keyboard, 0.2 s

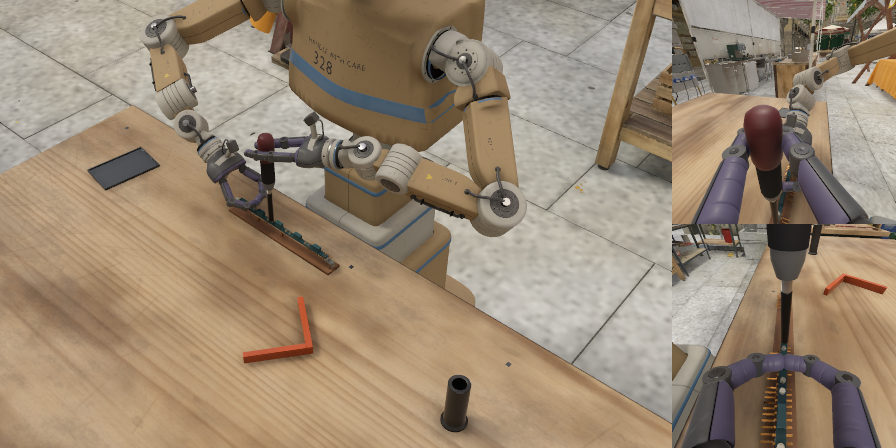R -186 1122 1308, 64 50 -58, -67 0 -74, 0, tips 0 -6 130, 0 5 130. L -160 954 1305, -90 15 42, 42 -1 91, 12, tips 0 -8 150, 0 -37 157. Base. Camera 1178, -1 67 74, 100 1 0

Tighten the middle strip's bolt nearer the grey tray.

L> x12 thumb -1 2 3
